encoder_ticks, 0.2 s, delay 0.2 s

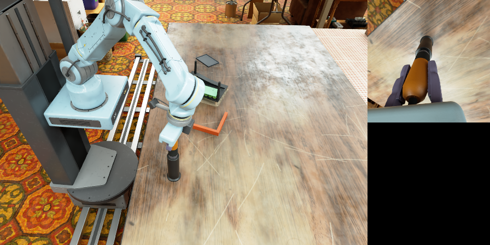R joints 21 41 -29 78 -11 88 -59, 493 -353 933, -17 5 -99, 31 95 -1, 30. Torso joints 429. Base. Camera 569 -882 1508, -6 72 -69, 100 9 0
2287,2520,1712,2938,1921,3047,1380,30,429,0,0,2048

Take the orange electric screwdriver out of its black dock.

2289,2501,1713,2916,1894,3096,1365,20,429,0,0,2048
